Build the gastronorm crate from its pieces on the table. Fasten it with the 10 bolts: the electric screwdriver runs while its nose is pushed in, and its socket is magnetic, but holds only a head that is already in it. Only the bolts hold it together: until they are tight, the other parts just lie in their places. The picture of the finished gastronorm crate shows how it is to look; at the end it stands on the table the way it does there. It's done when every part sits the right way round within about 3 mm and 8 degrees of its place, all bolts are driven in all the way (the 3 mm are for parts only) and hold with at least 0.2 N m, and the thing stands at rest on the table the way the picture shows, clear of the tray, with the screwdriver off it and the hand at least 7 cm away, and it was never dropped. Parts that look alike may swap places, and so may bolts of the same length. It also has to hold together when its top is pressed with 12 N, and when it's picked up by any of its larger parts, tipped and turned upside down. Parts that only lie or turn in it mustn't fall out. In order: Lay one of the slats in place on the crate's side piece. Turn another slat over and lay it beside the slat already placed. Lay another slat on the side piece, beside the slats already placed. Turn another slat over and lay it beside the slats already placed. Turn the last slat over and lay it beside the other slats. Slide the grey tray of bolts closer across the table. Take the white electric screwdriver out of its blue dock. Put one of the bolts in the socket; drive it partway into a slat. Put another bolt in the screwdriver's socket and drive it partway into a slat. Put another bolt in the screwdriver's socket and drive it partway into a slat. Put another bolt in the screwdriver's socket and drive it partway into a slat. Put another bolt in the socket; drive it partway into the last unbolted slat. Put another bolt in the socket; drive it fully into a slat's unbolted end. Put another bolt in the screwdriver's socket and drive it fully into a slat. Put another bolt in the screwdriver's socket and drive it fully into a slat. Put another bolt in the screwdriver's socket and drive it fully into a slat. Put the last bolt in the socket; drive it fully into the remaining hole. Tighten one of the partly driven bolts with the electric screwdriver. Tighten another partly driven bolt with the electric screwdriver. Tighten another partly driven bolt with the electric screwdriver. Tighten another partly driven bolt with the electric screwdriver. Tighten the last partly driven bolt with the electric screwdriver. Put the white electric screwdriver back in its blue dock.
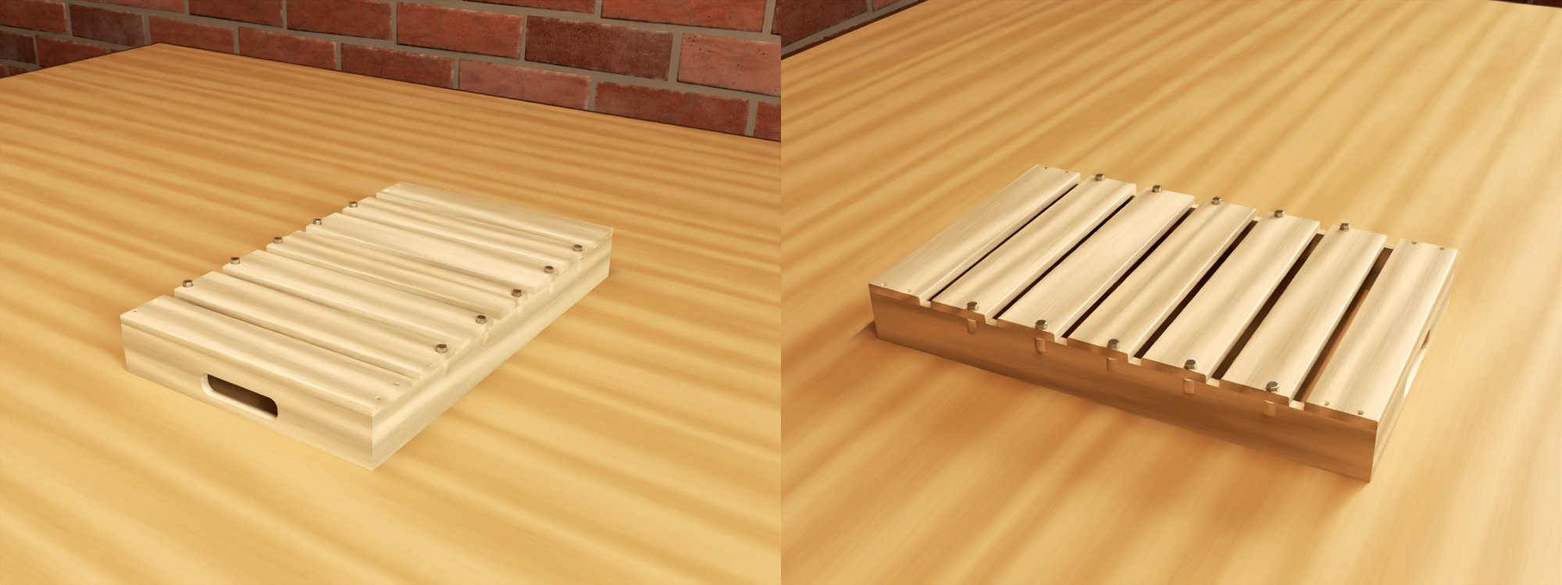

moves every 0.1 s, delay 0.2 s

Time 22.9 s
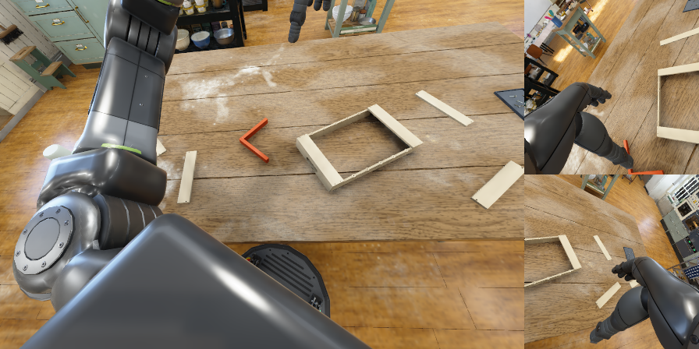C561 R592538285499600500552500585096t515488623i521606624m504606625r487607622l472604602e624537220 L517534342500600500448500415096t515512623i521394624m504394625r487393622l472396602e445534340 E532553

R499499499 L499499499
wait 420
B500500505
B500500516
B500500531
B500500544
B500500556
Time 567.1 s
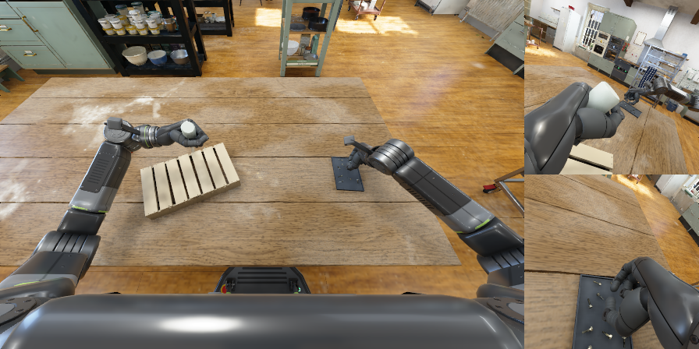C558 R583634348484598508546500589002t517534606i518560608m506544574r490540566l479539560e623591255 L462595335581539455443529423000t536437603i520465571m506466571r491471567l479472566e393604265 E500553

hold
hold
hold
Lm499489484
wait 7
Lm500489484
hold
hold
hold
hold
hold
Lm501489484
hold
hold
hold
hold
hold
hold
Lm500489484
hold
hold
hold
Ll499487480
hold
Lm499489484
Lr499486487
hold
hold
hold
hold
hold
R499501500 Lm500489484r498486487
R498504500
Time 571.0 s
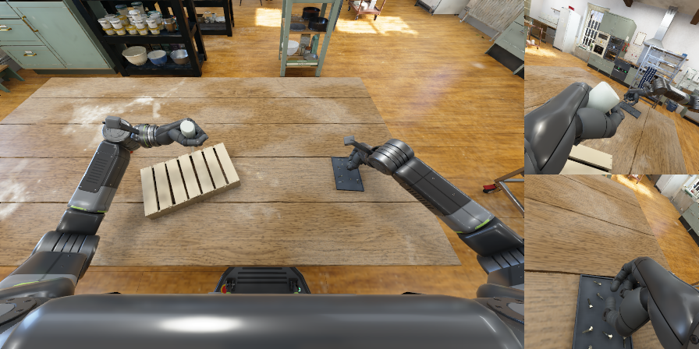C558 R583634348484598508546500589002t517534606i518560608m506544574r490540566l479539560e623591255 L462594335581539455444529423000t536437603i520465571m505466571r492471567l479472566e393604265 E500553

R496508500
R495510500
R495511500
R497509500
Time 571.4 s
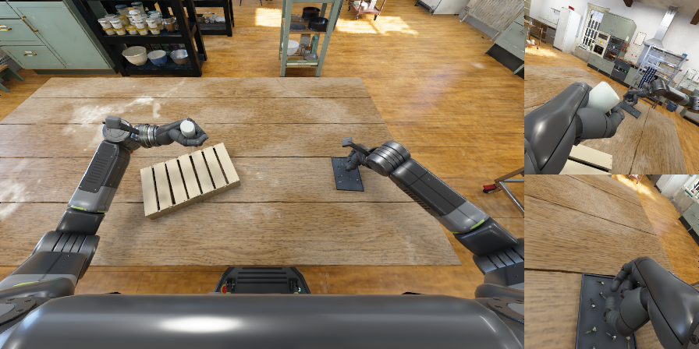C558 R582637348484598508546500589002t517534606i518560608m506544574r490540566l479539560e622593256 L462594335581539455444529423000t536437603i520465571m505466571r491471567l479472566e393604265 E500553

R498507500e499501501 Ll499487481
R499505499
R500502499
R500502499
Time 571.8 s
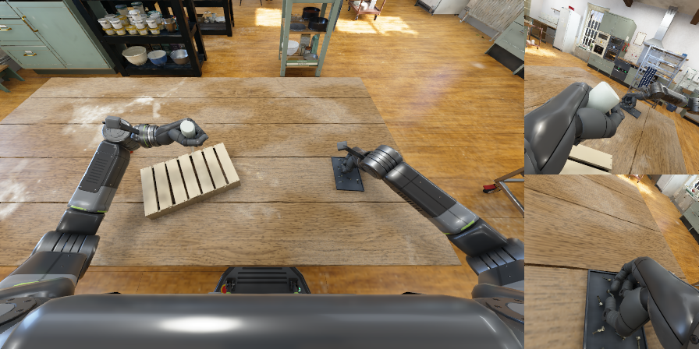C558 R581641348484598508546500589002t517534606i519559608m506544574r490540566l479539560e621594256 L462594334581539455444529423000t536437603i520465571m505466571r491471567l479472566e393604265 E500553

Rt500499501 Lm501489484
Ri499501501
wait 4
Rt500499502 Lm500489484
Rt500501500i500499500
Rt501503499i501497499m500500498r500500498l500500498
Rt501505498i501495498m500500497r500500497 Ll498488481
Rm500500497l501500497
Rt500504499i500496499m500500497r500500497
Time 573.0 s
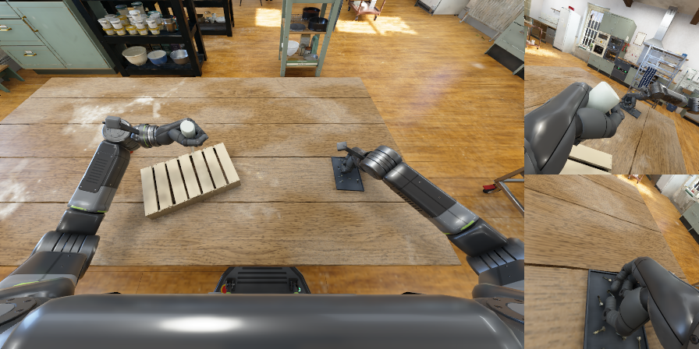C558 R581641349484598508546500589000t518536605i519558607m506544573r490540565l479539559e621594256 L462594335581539455444529423000t536437603i520465571m506466571r491471567l479472566e393604266 E500553

R500501499t500503499m500500497r500500497l501501497 Lm499489484
Rt500501500i500499500m500500497
R500501499m500500497r500500497l500500498
Rt500500501i500500501m500500497l500500498
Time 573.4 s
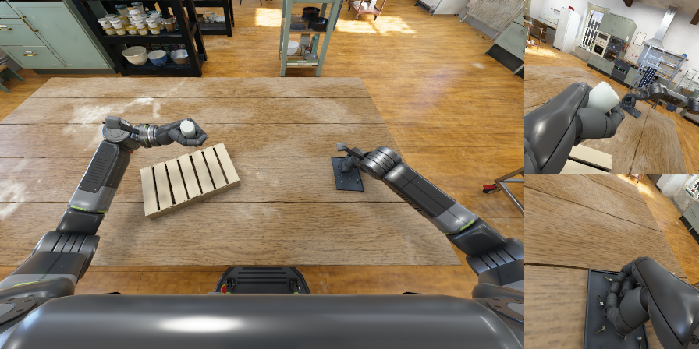C558 R581641348484598508546500589000t518540604i519554606m506544569r490540561l480540556e621594256 L462594334581539455444529423000t536437603i520465571m505466571r491471567l479472566e393604265 E500553

R500502499t500499501r500501498 Ll500487481
Rt500501500i500499500m500501499l500501499 Ll499487481
Rt500503499i500497499m500501498r499501499l500501499
Rr499501498l500501499 Lm500489484
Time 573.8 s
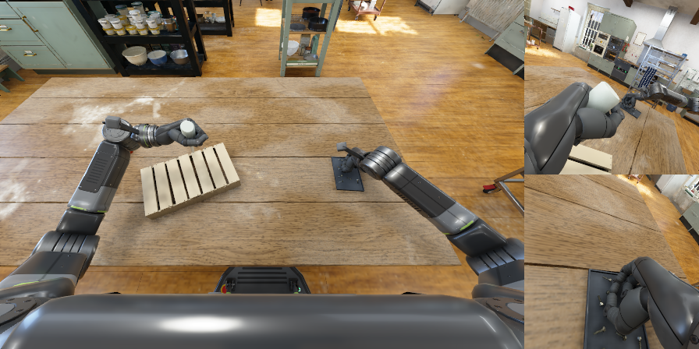C558 R581641349484598509546500589000t518540604i519554606m507544566r491541559l479540553e621594256 L462594335581539455444529423000t536437603i520465571m505466571r491471567l479472566e393604266 E500553

Rm500501498l500501498
R500501499r500501498
Rm500500499l500501499
Rt500503499m500500499r500501499
R500502499
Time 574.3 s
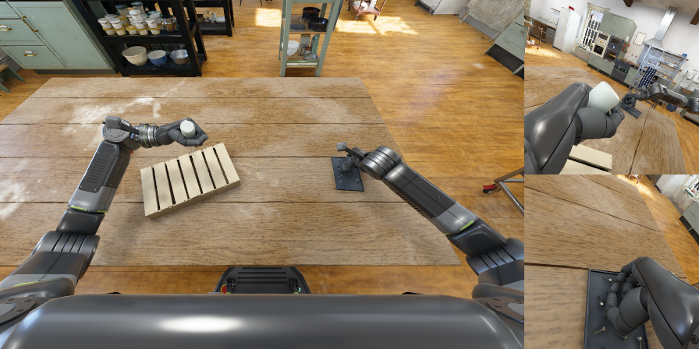C558 R581641349484598508546500589000t518540604i519554606m507545563r490543556l478542551e621594256 L462594335581539455444529423000t536437603i520465571m505466571r491471567l479472566e393604266 E500553

hold
hold
hold
Lm501489484
hold
hold
hold
hold
hold
Lm500489484
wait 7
Lm499489484
hold
hold
hold
hold
hold
hold
Lm500489484
hold
hold
hold
hold
hold
R500500499 L504496498
R500498498 L509493497500500500500r498486488
R499492498i501496499 L518486494499501498500
R498485498500500502500 L526478491497502496500m501489484
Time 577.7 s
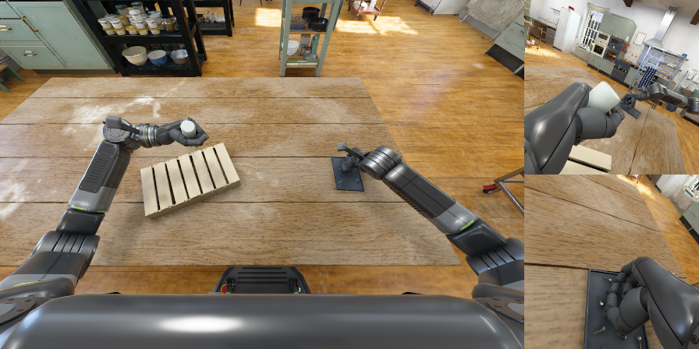C558 R581641348484598508546500589000t518540604i519554606m507545563r490543556l478542551e621594256 L464593334581538455444528422000t536437603i520465571m505466571r491471567l479472566e393605266 E500553

R495478497500498505500t501504499i501496498 L535472488496502494500
R492476494500497508500 L540469486495502493500
R488476491500496512500i500496498 L542468485494501493500
R485478489500495516500t500505498 L541467486493501493500i502491483r498486487
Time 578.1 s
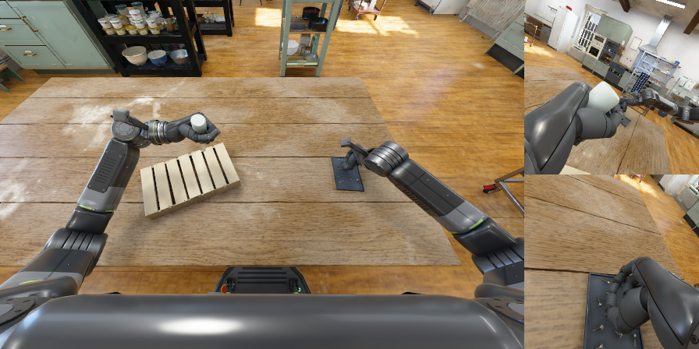C558 R578634347478597508544503590000t518540605i520553607m507545563r490543556l478542551e623591255 L477583329582529451444528422000t536437603i520465571m506466571r491471567l479472566e397607268 E500553

R483479489500494518500 L541468488493500492500
R482480489500494519500i501495497 L541468490492500492500m500489484
R483481489500494520500 L542469490492499492500
R484480488501493520500 L544470490491499491500e520503515
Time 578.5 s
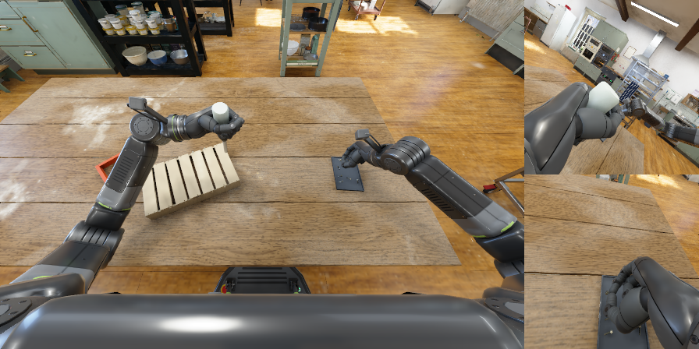C558 R571625343455589505536512593000t518541605i519554607m507545563r490543556l478542551e627587251 L494570325584514448446526420000t536437603i520465571m506466571r491471567l479472566e404609273 E500553

R484480488501493519500 L544471489491498490500
R484482488501494519500 L545470489492498490500
R484484488501494519500 L545470488493498490500
R484486488502494519500 L545471488494499489500m499489484
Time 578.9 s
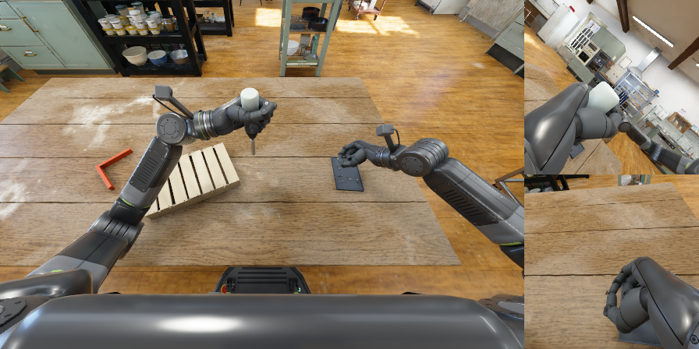C558 R563617338432574501523519596000t518541605i519553607m507545563r490543556l478542551e630582246 L513557320585495448450522416000t536437603i520465571m506466571r491471567l479472566e413610279 E500553

R484488488502493519500 L544471489494499489500
R486490488502493519500 L543471490495499489500
R487490488502494519500 L540472491496500490500e531493519
R487490488503494519500 L536475491497500491500e526489519
